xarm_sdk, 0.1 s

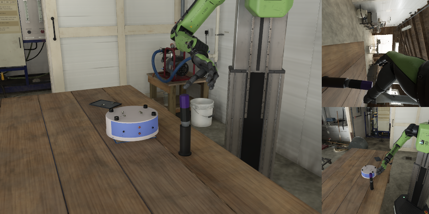R 429 -291 236, 70 -42 -58, 62 76 20, 96, tips 15 -13 123, 21 104 125, 4 106 125, -12 107 122. Base. Camera 1520 -295 508, -95 -11 -31, -12 99 -1
arm.set_servo_cartesian([429.0, -290.9, 236.3, 160.9, 52.1, 125.5])
arm.set_gripper_position(850)
arm.move_thumb(15.4, -12.6, 122.8)
arm.move_index(21.1, 103.9, 124.8)
arm.move_middle(3.9, 106.3, 125.3)
arm.move_ring(-12.4, 107.0, 121.6)
base.move(0.0, 0.0, 0.0)

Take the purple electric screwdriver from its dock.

arm.set_servo_cartesian([427.9, -282.6, 220.8, 161.2, 60.5, 129.0])
arm.move_thumb(15.3, -11.7, 122.5)
arm.move_index(21.2, 105.8, 123.9)
arm.move_middle(3.8, 105.9, 125.4)
arm.move_ring(-12.5, 107.2, 121.6)
